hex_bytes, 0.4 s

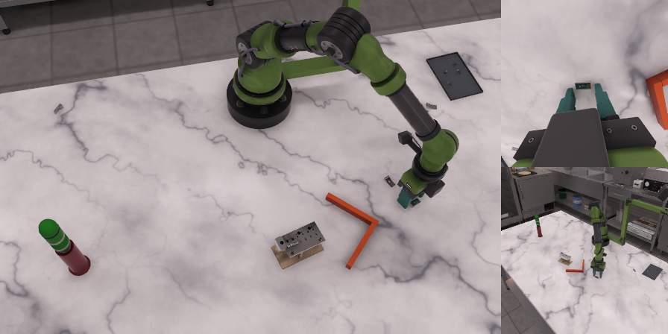R 378 1084 553, 0 100 0, -81 0 -58, 39. Camera 1096, 0 86 50, 100 0 0

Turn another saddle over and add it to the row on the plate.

8037FF8017FD7EB802FFE
